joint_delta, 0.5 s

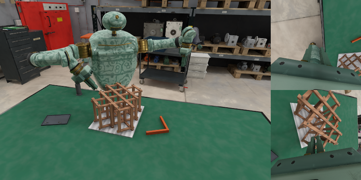R joints 101 67 -77 111 -91 84 48, 501 -224 228, 12 57 -81, 46 69 56, 6. L joints 122 76 -85 106 157 -143 123, 440 419 274, 0 0 -100, 56 -83 0, 26. Torso joints 226. Base. Camera 1312 -309 628, -82 33 -47, 37 93 2

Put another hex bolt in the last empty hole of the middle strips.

R538341473380541515705494 L514500497499516486511500 T495 B500500500
